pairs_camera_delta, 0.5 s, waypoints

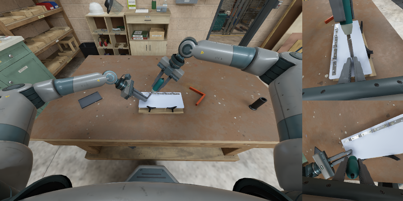R 32 -79 607, -48 56 68, 76 65 -1, 32. L -41 -10 694, 71 45 54, -1 77 -63, 9. Base. Camera 588, 0 -64 -77

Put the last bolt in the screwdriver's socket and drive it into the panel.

R: position x=+4 y=-20 z=-12 rotation rx=-0.1 ry=+1.9 rz=-1.6 grip=-32 | L: position x=+0 y=+3 z=+4 rotation rx=-0.1 ry=-0.3 rz=+0.2 grip=+1 | base forward=+0 left=+0 turn_left=+0.0
